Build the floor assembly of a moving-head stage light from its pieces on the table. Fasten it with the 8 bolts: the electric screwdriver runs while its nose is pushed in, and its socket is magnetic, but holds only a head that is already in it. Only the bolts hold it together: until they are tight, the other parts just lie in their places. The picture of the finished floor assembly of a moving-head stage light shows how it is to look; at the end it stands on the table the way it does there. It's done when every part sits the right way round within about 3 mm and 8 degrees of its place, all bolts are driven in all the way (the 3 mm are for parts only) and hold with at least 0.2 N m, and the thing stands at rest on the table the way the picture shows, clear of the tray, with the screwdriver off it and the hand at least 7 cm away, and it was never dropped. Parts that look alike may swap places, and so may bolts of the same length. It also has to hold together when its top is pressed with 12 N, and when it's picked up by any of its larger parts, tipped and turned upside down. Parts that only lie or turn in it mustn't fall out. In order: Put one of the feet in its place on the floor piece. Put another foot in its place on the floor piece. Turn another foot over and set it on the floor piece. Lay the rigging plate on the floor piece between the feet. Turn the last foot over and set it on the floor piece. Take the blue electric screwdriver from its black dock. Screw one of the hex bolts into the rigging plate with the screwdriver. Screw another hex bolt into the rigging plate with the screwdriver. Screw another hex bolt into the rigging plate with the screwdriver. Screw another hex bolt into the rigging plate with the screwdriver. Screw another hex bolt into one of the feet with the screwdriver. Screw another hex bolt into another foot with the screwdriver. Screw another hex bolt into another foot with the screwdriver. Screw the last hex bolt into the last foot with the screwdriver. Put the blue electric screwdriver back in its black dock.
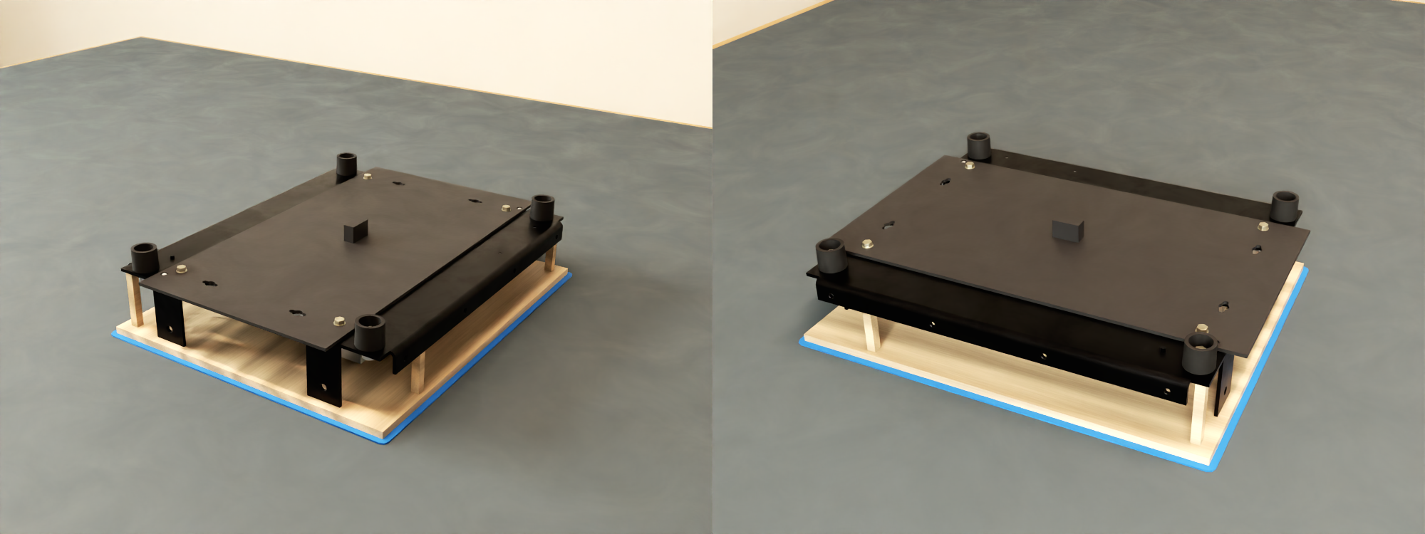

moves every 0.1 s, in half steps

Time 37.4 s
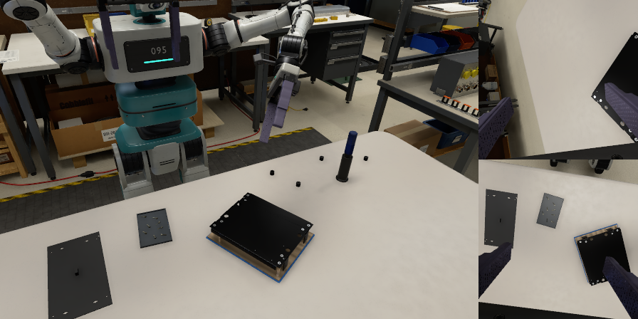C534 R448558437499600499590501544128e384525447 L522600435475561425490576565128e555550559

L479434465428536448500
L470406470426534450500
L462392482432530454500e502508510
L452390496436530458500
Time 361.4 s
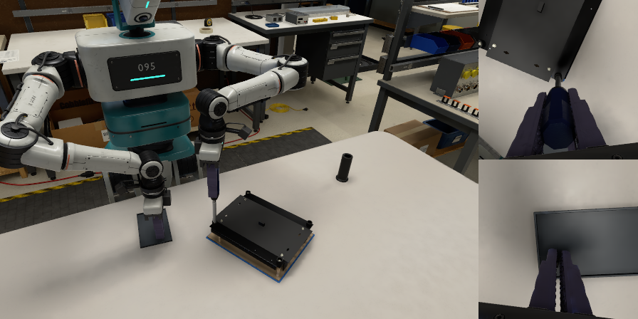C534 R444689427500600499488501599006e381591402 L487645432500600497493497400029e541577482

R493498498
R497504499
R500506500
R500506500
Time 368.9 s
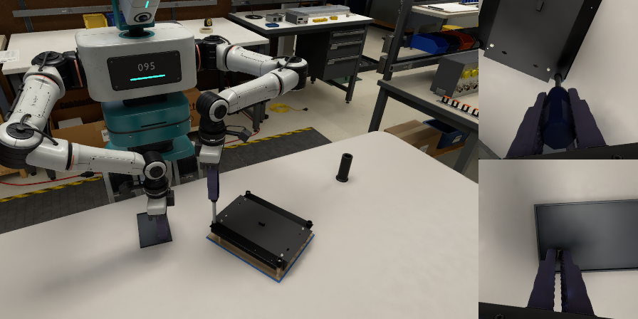C534 R447690427500600499488501599008e384592402 L487647432500600497493497400029e541578483

hold
hold
hold
hold
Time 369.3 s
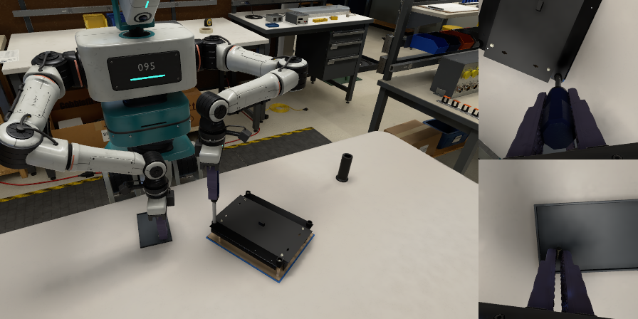C534 R447690427500600499488501599008e384592402 L487647432500600497493497400029e541578483

hold
L503510503
hold
hold
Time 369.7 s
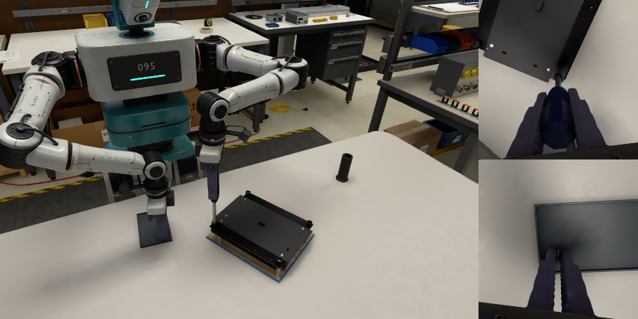C534 R447690427500600499488501599008e384592402 L487648432499600496493496400029e541578483

hold
hold
L503512501
hold
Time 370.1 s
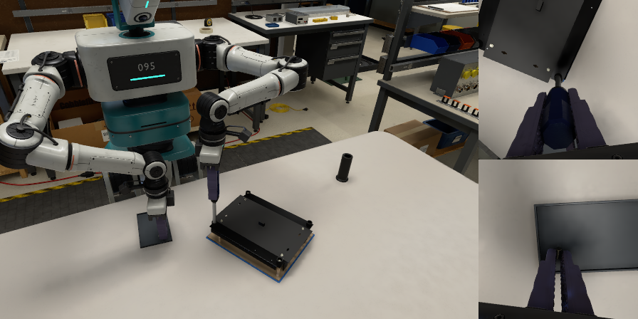C534 R447690427500600499488501599008e384592402 L487648432499600497493497400029e541578483

hold
hold
hold
hold
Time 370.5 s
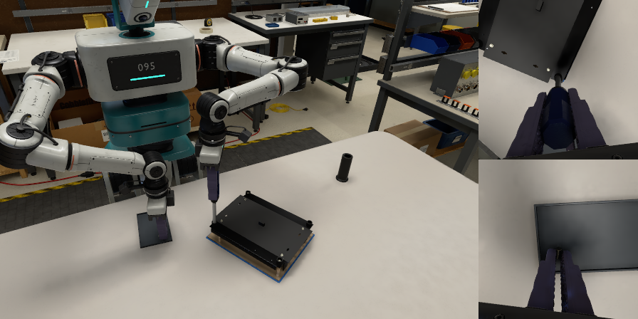C534 R447690427500600499488501599008e384592402 L487648432499600497493497400029e541578483

hold
hold
L503512501
hold
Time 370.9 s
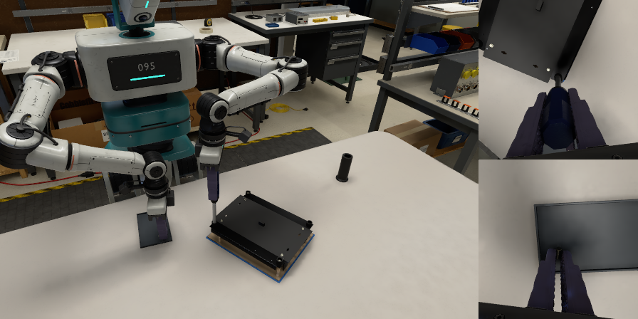C534 R447690427500600499488501599008e384592402 L487648432499600497493497400029e541578483

L501510502
hold
hold
hold
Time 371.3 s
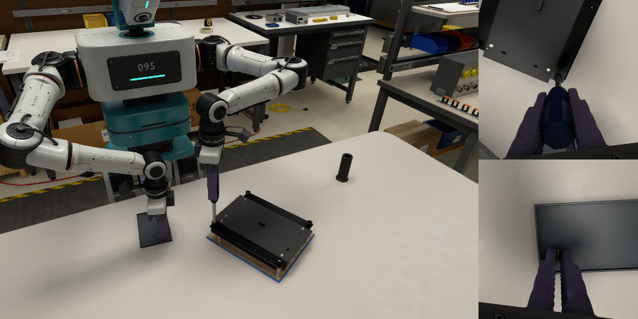C534 R447690427500600499488501599008e384592402 L487648432500600497493497400029e541578483

hold
L503510503
hold
hold
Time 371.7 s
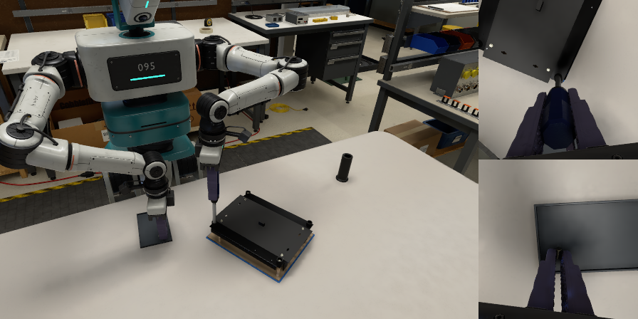C534 R447690427500600499488501599008e384592402 L487648432499600496493496400029e541578483

hold
L503512501
hold
hold
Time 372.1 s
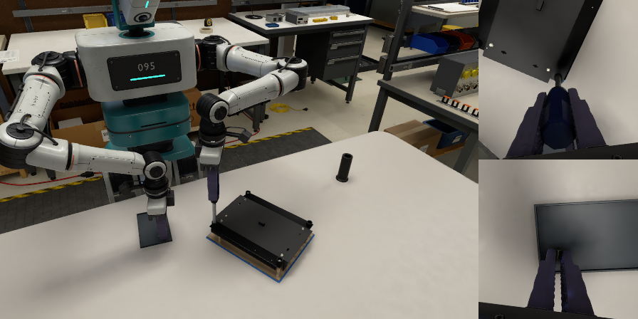C534 R447690427500600499488501599008e384592402 L487648432499600497494497400029e541578483

hold
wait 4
R499504498500500500492
hold
hold
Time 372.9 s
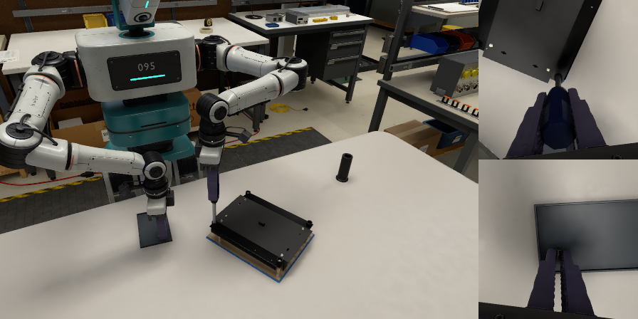C534 R447690427501600499488501599008e383592402 L487648432500600497493497400029e541578483

hold
hold
R502504499
L503506503
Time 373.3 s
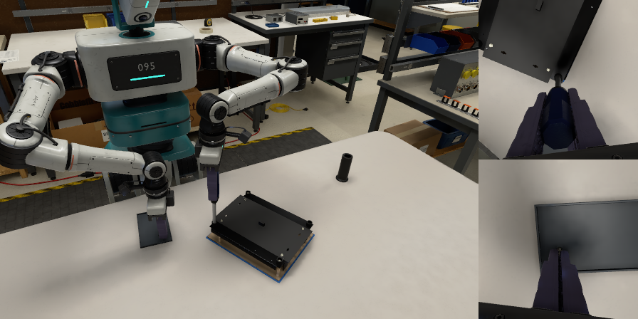C534 R447690427500600499488501599002e384592402 L487648432500600497493497400029e541578483

L501496504
L501484504
L501472504
R500498500 L503460503
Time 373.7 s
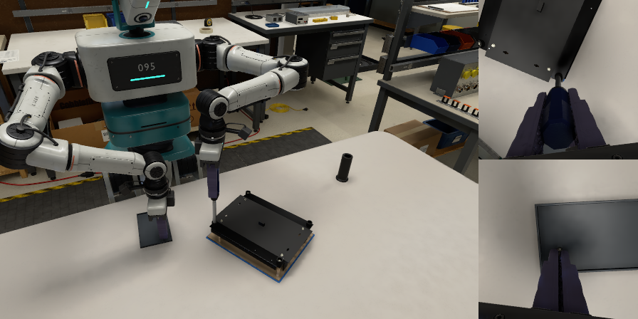C534 R447690427500600499488501599002e384592402 L487645432500600497493497400029e541577483

R498482501 L500470500
R497466499500502500500 L499484498
R493466494501512502500 L499492498
R490476491501522502500
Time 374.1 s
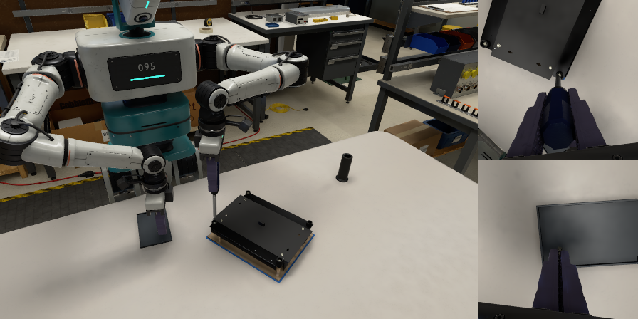C534 R446685426500600499492501600002e382589401 L487641432500600497493497400029e541575483

R490484489500530500500
R487488488500536500500
R486490486500538500500
R486492484500536500500
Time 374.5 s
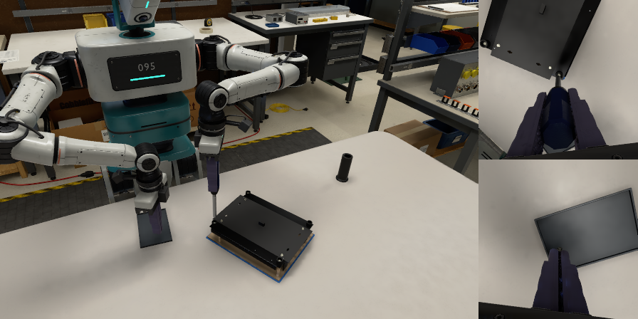C534 R443682424500600499518501598002e378588401 L487641432500600497493497400029e541575483

R486492484500536500500
R486492486500536500500
R487492488500536500500
R489492487500536500500
